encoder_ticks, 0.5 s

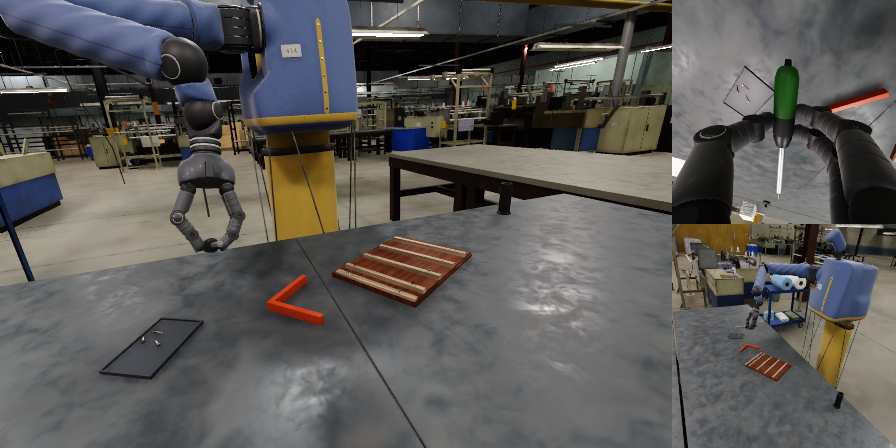R joints 86 58 -109 119 -64 -33 45, 686 -363 152, 34 -9 -94, -17 97 -16, 23, tips 0 -23 176, 15 22 178, -15 22 178. Torso joints 832. Base. Camera 1343 -292 374, -91 27 -31, 30 95 -6
3021,2712,806,3402,1318,1670,2558,23,0,-23,176,15,22,178,-15,22,178,832,0,0,2048

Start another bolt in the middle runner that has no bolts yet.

2926,2761,887,3456,1579,1676,2802,8,0,1,166,15,1,170,-15,2,170,835,0,0,2048
